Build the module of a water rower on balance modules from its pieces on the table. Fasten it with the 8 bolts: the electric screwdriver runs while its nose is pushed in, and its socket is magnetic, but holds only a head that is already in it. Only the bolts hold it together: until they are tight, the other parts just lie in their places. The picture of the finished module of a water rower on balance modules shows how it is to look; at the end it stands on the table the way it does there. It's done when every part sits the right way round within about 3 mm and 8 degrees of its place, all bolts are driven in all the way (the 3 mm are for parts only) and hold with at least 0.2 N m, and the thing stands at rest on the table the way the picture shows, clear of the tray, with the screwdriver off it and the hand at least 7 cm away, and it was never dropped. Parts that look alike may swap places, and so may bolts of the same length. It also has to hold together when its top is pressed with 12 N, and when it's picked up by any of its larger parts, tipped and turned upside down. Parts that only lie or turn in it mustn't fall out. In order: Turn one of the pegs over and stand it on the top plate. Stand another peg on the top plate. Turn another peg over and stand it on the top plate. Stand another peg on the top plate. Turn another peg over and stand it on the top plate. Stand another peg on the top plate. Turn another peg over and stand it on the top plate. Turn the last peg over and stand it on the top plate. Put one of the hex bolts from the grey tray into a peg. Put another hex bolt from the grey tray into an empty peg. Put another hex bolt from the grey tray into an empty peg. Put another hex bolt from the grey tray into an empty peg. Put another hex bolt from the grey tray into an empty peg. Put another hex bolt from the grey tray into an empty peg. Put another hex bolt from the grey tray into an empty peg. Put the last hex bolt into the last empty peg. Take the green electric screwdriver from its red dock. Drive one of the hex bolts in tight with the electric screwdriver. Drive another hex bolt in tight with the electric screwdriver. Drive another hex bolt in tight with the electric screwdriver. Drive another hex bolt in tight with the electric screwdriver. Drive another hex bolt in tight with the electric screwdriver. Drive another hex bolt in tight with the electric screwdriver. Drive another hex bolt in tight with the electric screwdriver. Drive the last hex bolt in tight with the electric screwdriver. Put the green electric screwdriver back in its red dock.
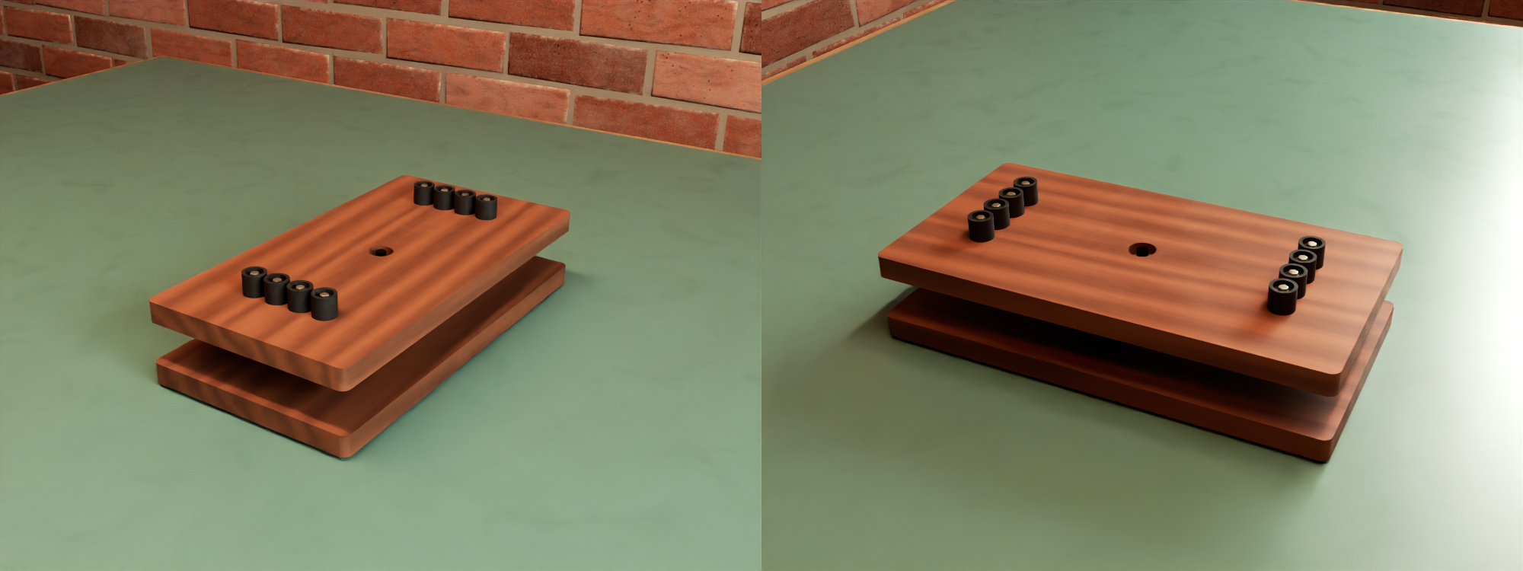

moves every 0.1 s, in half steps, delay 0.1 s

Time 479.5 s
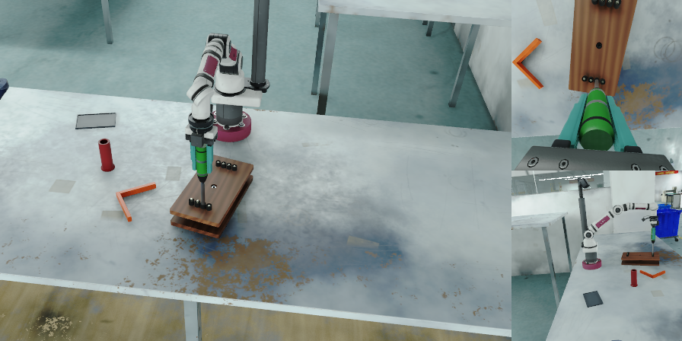C538 R469749561502600499597498476034

hold
R500508500
hold
hold
R500508498
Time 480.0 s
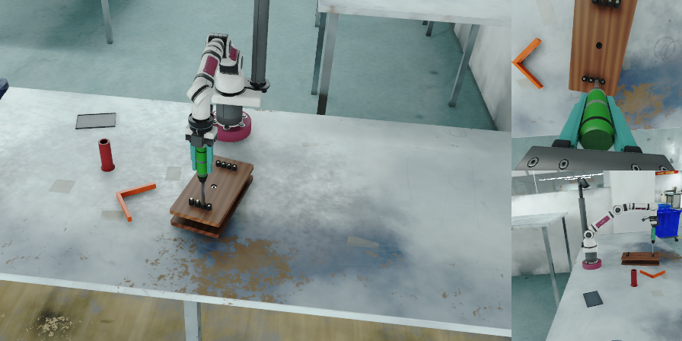C538 R469749561502600499597498476034

hold
hold
R500508500
hold
hold
